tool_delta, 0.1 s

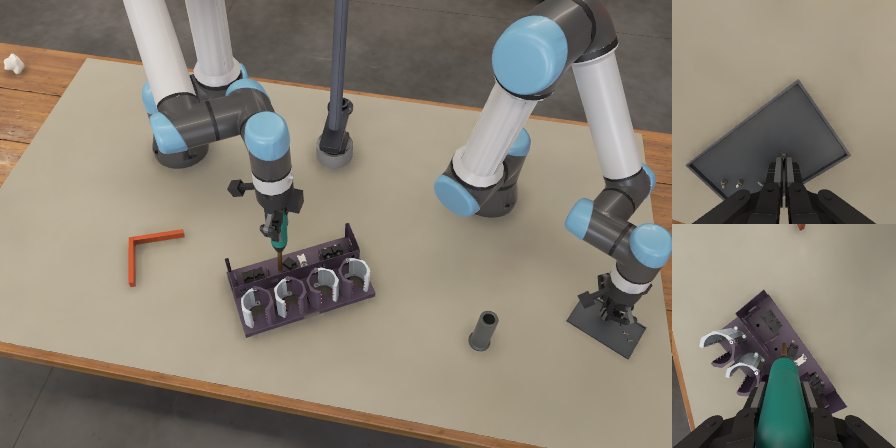R -115 1043 752, 0 100 1, 27 -1 96, 36. L 615 1222 646, 8 100 2, -25 0 97, 2. Camera 2011, 0 81 59, 100 0 0

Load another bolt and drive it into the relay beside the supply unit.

R500500500500500500490 L500500500500500500498
